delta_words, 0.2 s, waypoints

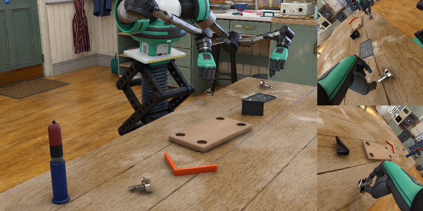R 217 488 1801, 0 100 0, 7 0 -100, 4, tips 15 33 124, 16 59 125, 7 44 65, -10 42 57, -22 41 52. L 569 520 2107, -7 100 5, 49 -1 87, 15, tips 15 -26 124, 15 -68 125, 6 -43 74, -10 -40 66, -21 -39 59. Base. Camera 594, 0 31 95, 100 1 0

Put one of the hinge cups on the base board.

R up 8 tipaway 0 close 4t500507498i501493498m500500500r500499501l500499500 L up 1 open 1t501500500i500500500m500500500r500500500l500500500 B500500500
